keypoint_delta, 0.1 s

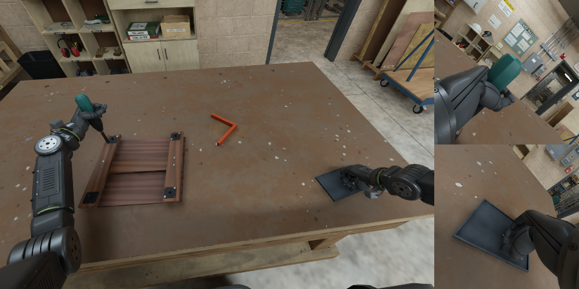R 434 591 333, -1 100 0, -21 0 98, 0, tips 15 34 90, 16 45 91, 5 36 58, -8 34 52, -18 34 47. L -375 408 531, 80 1 60, 60 9 -80, 0, tips 12 -37 97, 18 -23 95, 6 -33 65, -8 -32 64, -19 -31 62. Base. Camera 593, 0 75 66, 100 0 0

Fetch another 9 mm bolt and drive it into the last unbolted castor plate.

R495500500499500500502500500t500500500i500498499m500500500r500500500l500500500 L500507500500496500500496500t510482492i504518483m500499494r500498491l501498488 B500500500
